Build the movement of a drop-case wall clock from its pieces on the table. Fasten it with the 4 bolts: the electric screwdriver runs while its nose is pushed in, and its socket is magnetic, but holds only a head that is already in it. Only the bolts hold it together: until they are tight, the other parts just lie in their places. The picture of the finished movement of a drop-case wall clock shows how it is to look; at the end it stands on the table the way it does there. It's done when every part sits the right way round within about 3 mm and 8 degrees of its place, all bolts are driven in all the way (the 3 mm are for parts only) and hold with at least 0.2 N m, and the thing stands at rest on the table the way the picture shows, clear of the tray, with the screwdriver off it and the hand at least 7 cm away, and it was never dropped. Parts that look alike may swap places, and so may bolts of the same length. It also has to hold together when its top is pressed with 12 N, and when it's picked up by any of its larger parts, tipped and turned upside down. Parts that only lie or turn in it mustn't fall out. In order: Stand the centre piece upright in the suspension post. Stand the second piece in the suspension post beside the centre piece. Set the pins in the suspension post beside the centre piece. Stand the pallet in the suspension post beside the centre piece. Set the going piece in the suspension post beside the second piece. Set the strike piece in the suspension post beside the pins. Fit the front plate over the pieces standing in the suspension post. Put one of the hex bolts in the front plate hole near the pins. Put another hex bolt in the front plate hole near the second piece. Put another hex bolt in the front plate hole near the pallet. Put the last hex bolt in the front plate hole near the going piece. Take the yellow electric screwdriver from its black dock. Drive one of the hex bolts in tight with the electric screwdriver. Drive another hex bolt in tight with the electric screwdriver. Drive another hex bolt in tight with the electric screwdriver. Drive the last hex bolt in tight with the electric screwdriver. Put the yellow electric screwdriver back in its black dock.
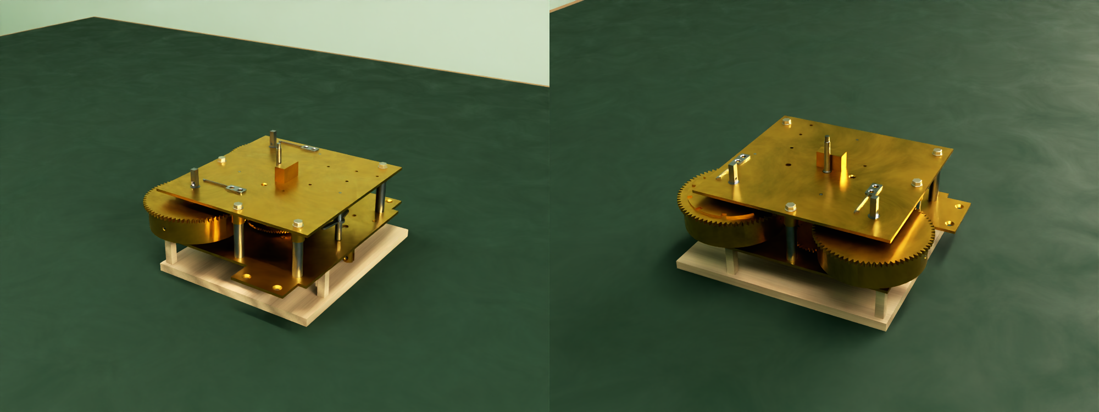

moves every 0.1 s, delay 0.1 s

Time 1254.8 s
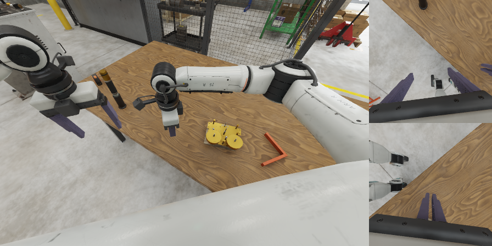C554 R487616318501600500480500598009e561549316 L426594312499600503596500529110e375534255 E488554

R496500499 L497500497e498496496 B488499578
B488499576
R501500501 L501499501 B488500572
R505499501500501501500 L503499503500501500500 B489500567
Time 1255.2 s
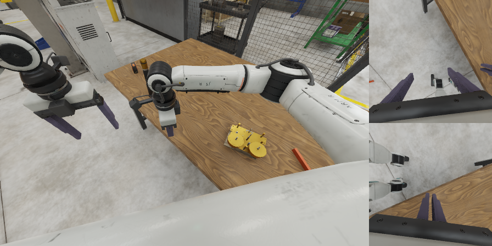C554 R486615318501600500479500598009e560548316 L425593311499600502595500530110e375532254 E488554

R507500501500502501500 L506500505500502500500 B490499561
R510501502500503500500 L509501507500502500500 B491499554
R512500502500503500500 L511500508500503500500 B493500545
R513500501500503500500 L512500509500504500500 B495500535
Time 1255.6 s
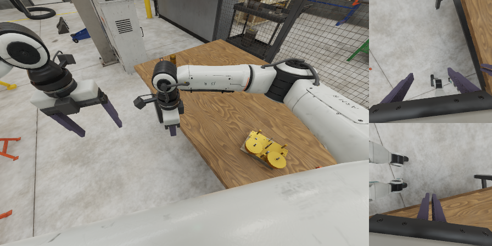C554 R490615318501600500482500598009e564549316 L429593314500600503596499527110e377532258 E488554

R514500502500504500500 L514500511500504501500 B496500525
R517500502500504500500 L516500511500504501500 B497500515
R518500502500504500500 L516500511500504500500 B498500505
R516500501500504500500 L515500510500504500500 B494500500
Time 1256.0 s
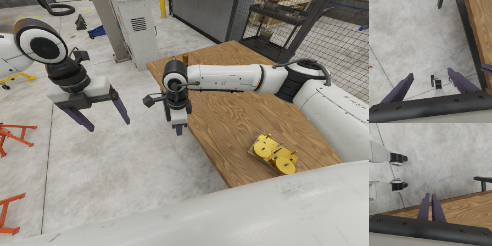C554 R497615319501600500488500599009e571549315 L435593318499600503598500521110e382532264 E488554

R512500501500504500500 L512500508500503500500 B486500499
R507500499 L507499503 B477500500
R502499498 L502499499501501500500 B469500501
B462500501
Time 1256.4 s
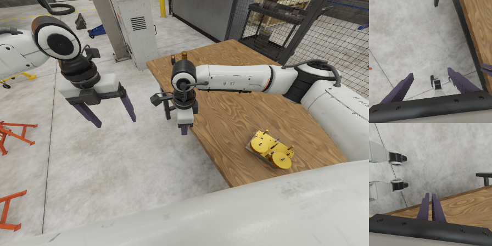C554 R500615319501600500492500600009e574549314 L439593320499600502598500518110e384532267 E488554

B455500501
B449500501
B443500501
L500500500 B439500500
